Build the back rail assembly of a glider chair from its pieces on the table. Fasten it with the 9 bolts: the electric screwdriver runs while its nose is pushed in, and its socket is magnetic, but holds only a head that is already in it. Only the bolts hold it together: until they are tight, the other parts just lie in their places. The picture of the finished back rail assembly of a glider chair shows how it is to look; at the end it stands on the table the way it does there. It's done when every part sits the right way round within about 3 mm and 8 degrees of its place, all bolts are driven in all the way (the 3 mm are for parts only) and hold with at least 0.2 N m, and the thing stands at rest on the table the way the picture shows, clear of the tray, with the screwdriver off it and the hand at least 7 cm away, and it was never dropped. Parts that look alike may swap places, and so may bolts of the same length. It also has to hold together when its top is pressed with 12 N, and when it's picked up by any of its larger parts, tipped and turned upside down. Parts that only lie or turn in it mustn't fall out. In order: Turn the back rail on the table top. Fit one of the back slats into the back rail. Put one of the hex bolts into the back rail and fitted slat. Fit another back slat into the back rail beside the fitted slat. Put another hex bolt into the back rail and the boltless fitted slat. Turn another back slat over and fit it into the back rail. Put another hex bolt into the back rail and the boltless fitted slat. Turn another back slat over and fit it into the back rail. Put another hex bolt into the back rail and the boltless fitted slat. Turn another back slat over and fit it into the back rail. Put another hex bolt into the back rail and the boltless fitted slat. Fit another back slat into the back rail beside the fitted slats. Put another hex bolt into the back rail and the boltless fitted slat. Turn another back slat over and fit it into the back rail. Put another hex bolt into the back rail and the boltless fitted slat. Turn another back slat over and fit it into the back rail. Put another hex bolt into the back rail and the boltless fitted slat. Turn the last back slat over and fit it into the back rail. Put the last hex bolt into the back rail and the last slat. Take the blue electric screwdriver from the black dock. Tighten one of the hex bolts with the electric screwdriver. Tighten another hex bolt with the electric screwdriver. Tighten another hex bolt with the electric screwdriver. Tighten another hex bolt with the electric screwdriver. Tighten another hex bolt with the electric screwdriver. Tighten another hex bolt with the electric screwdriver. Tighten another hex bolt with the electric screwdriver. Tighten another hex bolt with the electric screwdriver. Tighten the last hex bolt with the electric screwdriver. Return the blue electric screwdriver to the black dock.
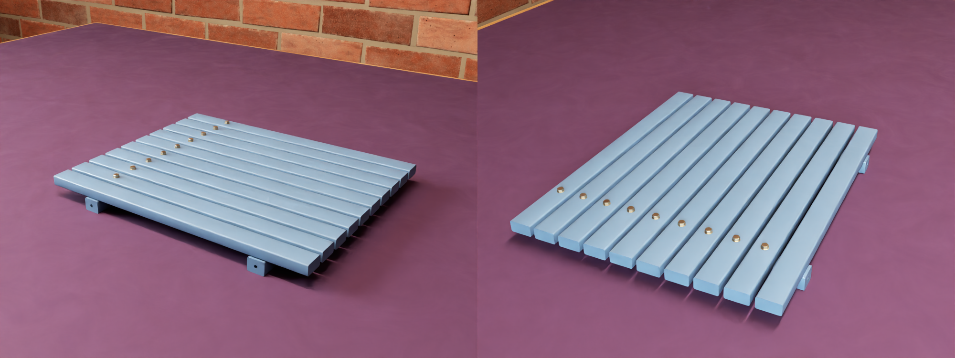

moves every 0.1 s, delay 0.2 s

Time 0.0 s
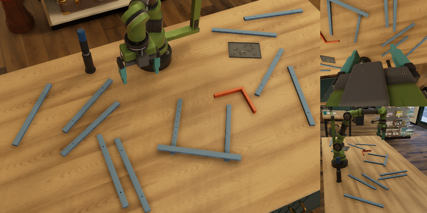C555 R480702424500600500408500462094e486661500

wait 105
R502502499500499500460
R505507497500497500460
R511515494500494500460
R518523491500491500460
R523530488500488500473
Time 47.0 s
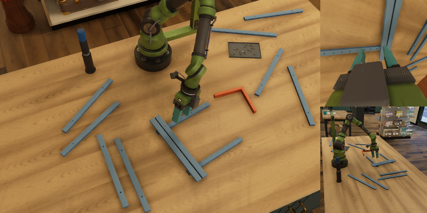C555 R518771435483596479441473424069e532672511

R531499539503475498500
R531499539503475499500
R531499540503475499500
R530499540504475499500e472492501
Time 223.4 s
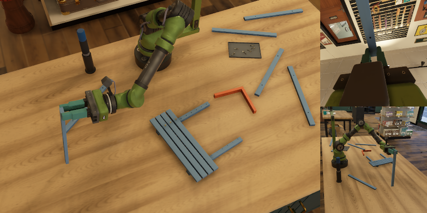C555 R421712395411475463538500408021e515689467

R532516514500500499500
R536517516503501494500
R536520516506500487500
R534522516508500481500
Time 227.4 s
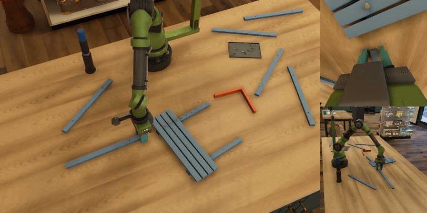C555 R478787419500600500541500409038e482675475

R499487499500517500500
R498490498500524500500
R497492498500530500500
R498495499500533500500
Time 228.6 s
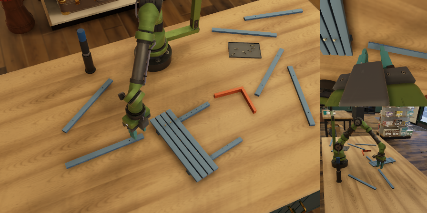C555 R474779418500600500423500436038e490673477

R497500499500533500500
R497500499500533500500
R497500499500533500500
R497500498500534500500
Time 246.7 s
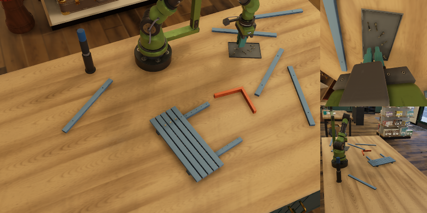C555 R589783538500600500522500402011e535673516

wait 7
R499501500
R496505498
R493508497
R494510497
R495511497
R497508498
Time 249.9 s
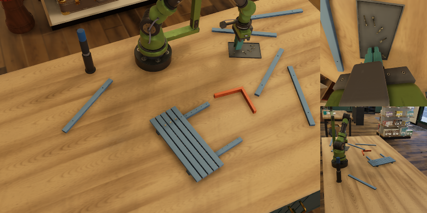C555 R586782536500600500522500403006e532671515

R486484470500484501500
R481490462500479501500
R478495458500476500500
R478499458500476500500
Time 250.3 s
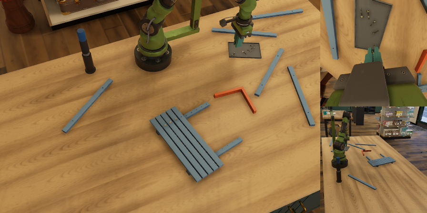C555 R581774526500600500540500408006e522666510

R478504458500476501500
R479510459500477500500
R483516467500481500500
R489520477499486500500
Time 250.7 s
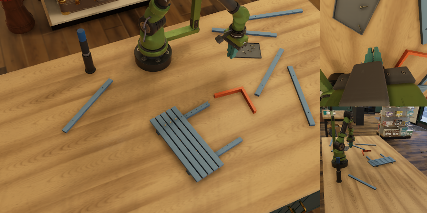C555 R571774507500600501570501429006e514664504

R494523487499492500500
R497524495
R499520499
R500513500500500500500
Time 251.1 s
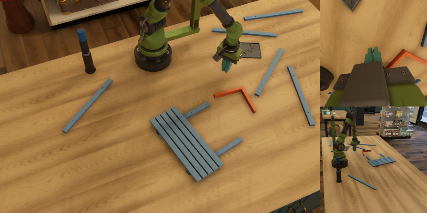C555 R567784498500600500582500443006e518667498

R500507500
R501503500500500500503
hold
hold
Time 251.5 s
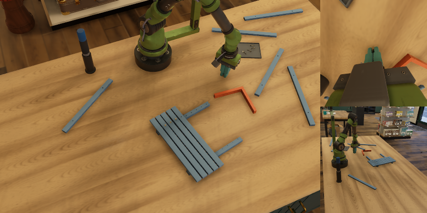C555 R567789498500600500582500443006e520669497

R500501500500500500500
hold
hold
hold
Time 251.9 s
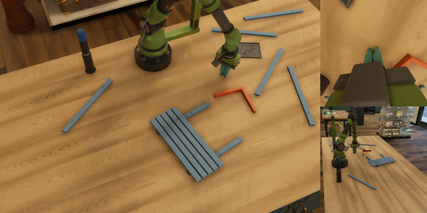C555 R567789498500600500582500443008e520669497

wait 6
R501500500500500500505
R501499500
R500496500502500499500
R500493500505499496500
R500492501510498493500
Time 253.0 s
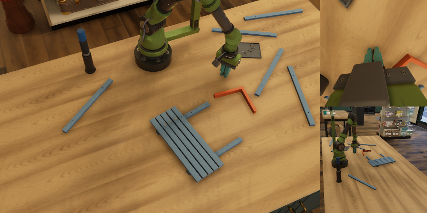C555 R567788498500600501582500443013e519669497

R499491501515497491500
R499491500519496488500e465510459
R499491500522496486500
R500491499523496487503
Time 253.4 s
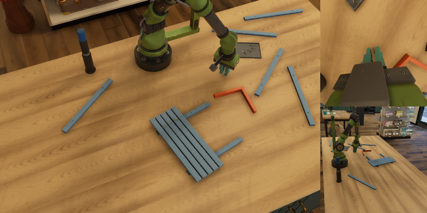C555 R567784498514596522585500447013e508670485

R500492499521496488500
R500494499516497490500
R500497500510498494500
R500498500506499497503
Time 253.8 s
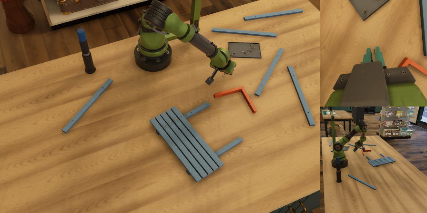C555 R567780498528581551588500452013e492683466

R500499500502500499494
hold
R500501500
hold
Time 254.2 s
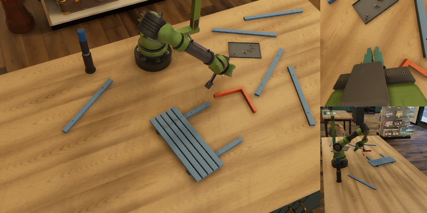C555 R567780498530578555588500452010e490686464

hold
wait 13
R499503500
R498507500
R498511500
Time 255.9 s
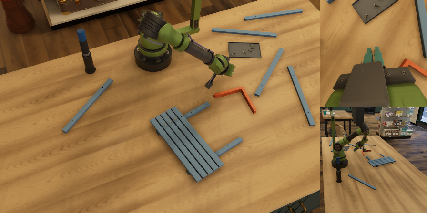C555 R567781498530578555588500452010e490686463

R499513500
R499510500
R500507499
R500504500
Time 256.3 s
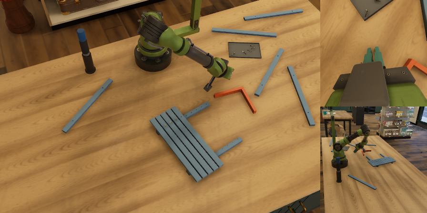C555 R566785498530578555588500452010e491689461

R500503500
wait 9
R500501501500500500496
hold
hold
hold
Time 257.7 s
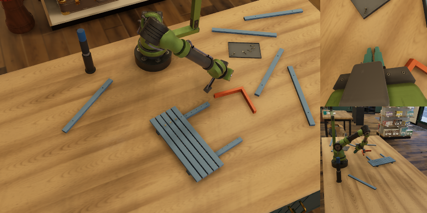C555 R566786498530578555588500452010e491690461

hold
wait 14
R500497500
R500492500
R499486500
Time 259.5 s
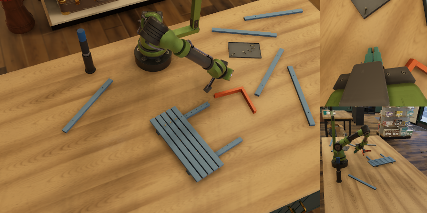C555 R566786498530578555588500453006e491689461

R498481497498500501500
R494480490494502504500
R488481483490504506500
R482485474486505509500
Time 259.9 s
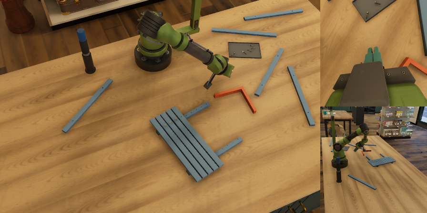C555 R565778496528581551587500451006e489682467

R477489466482506512500
R475493462480507514500
R473496461480508516500
R472498460480508517500
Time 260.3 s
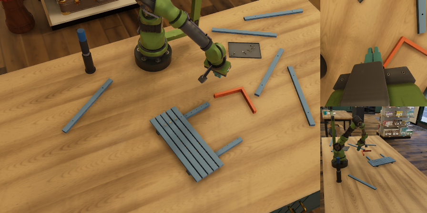C555 R555773482517595526582501443006e489667485

R472499459480508517500
R473500459480508518500
R473501460481509519500
R473503460482509520500
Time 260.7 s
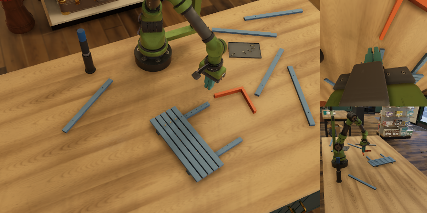C555 R543773464492600496574503433006e496663494

R473505460482508520500
R473506461483508520500
R475506463484508520500
R479508468487507517500
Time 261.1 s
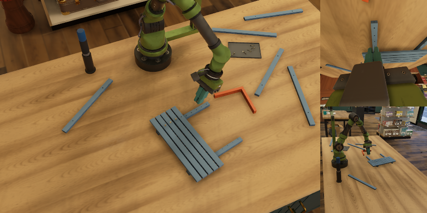C555 R530774447462589474563504422006e505667489

R483509476490505513500
R490508485494503509500
R495505492497501505500
R498503497
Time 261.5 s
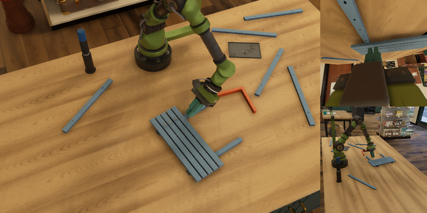C555 R523777436443574465555504417006e514675482

R500502499499500501500
hold
hold
hold
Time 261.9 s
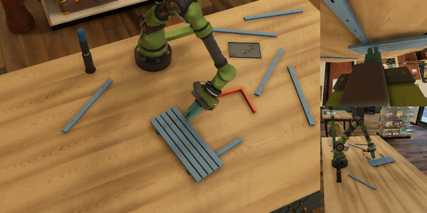C555 R523778435441572464555504417006e515676481

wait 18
R499500501501500500500
R497500503502500500500
R494500506503500501500
R490501509504500501500
R489502510505500501500
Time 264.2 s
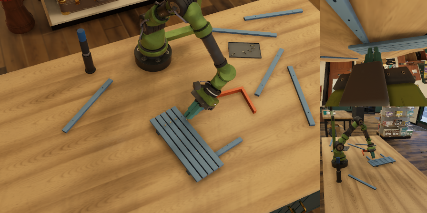C555 R522778436441573466555506417006e514675481

R491502508504501501500
R494502505502501501500
hold
R500501500
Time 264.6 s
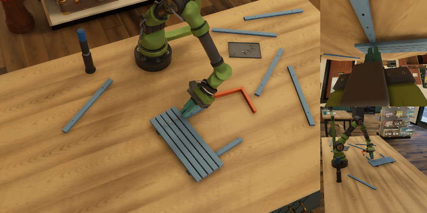C555 R518779440439574470554511417006e513674482

hold
R500501500
R500501500
R500502500
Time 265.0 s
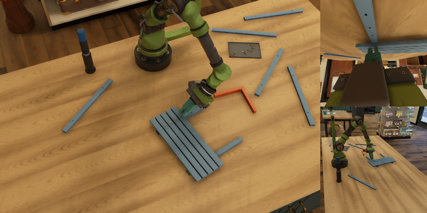C555 R517779440439574471554512417006e513674481

hold
R500502500
R500502500
R500502500
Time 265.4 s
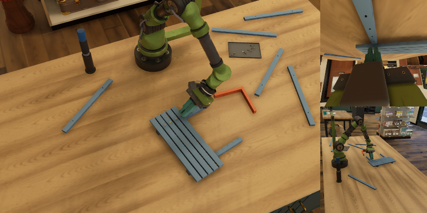C555 R517780440439574471554512417006e513675481

hold
hold
hold
hold
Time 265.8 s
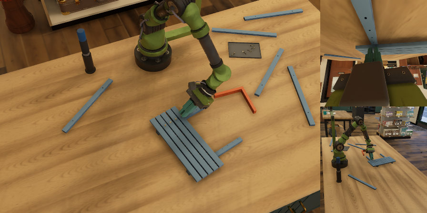C555 R517780440439574471554512417006e513675481

hold
hold
R500501500500500500506
hold
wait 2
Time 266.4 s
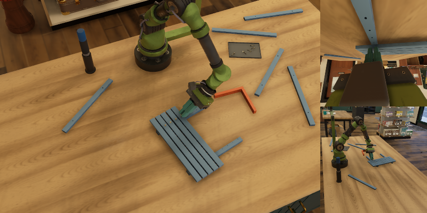C555 R517781440439574471554512417006e513675481

hold
hold
hold
hold
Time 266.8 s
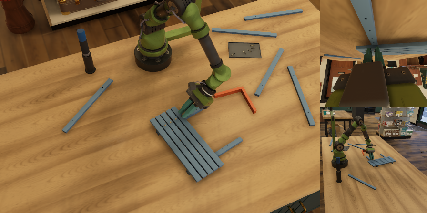C555 R517781440439574471554512417012e513675480

hold
hold
hold
hold
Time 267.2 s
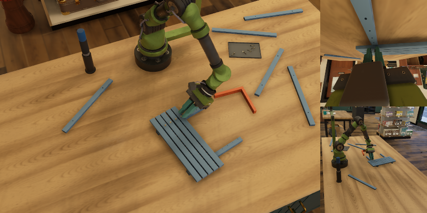C555 R517781440439574471554512417012e513675480

hold
hold
hold
hold
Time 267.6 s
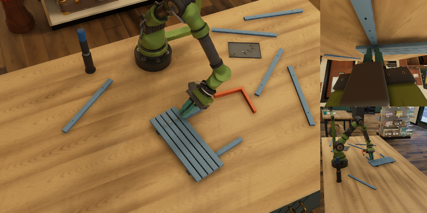C555 R517781440439574471554512417012e513675480

hold
hold
hold
hold
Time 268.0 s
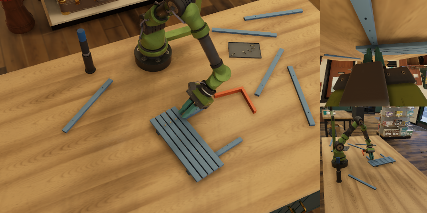C555 R517781440439574471554512417012e513675481

hold
hold
hold
hold
